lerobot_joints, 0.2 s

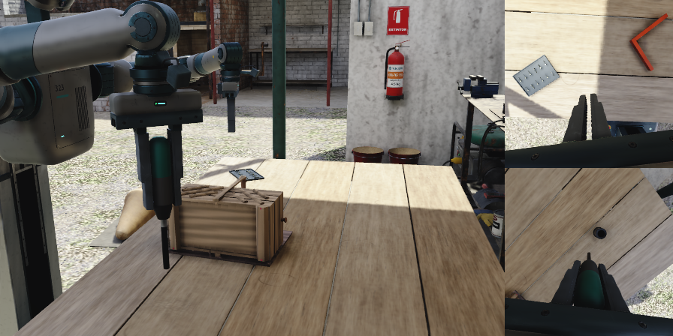R joints 115 57 -108 65 -80 99 -122, 645 -584 1073, 0 -1 -100, -79 -62 1, 32. L joints 86 73 -73 120 -84 102 -121, 476 416 987, -1 -1 -100, 19 -98 1, 8. Torso joints 660. Base. Camera 962 -1292 1329, -23 94 -26, 97 23 -2
{"right_j1.pos": 115.2, "right_j2.pos": 57.4, "right_j3.pos": -107.7, "right_j4.pos": 64.6, "right_j5.pos": -80.3, "right_j6.pos": 98.9, "right_j7.pos": -122.4, "right_grip.pos": 25, "left_j1.pos": 86.4, "left_j2.pos": 72.5, "left_j3.pos": -73.2, "left_j4.pos": 119.8, "left_j5.pos": -83.7, "left_j6.pos": 101.7, "left_j7.pos": -121.2, "left_grip.pos": 6, "t1.pos": 659.6, "forward.pos": 0.0, "left.pos": 0.0, "turn_left.pos": 0.0}

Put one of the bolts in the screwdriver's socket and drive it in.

{"right_j1.pos": 115.7, "right_j2.pos": 57.2, "right_j3.pos": -106.1, "right_j4.pos": 75.7, "right_j5.pos": -78.2, "right_j6.pos": 98.7, "right_j7.pos": -113.7, "right_grip.pos": 18, "left_j1.pos": 83.3, "left_j2.pos": 77.5, "left_j3.pos": -75.9, "left_j4.pos": 114.7, "left_j5.pos": -88.0, "left_j6.pos": 97.1, "left_j7.pos": -125.4, "left_grip.pos": 7, "t1.pos": 661.2, "forward.pos": 0.0, "left.pos": -0.1, "turn_left.pos": 0.0}
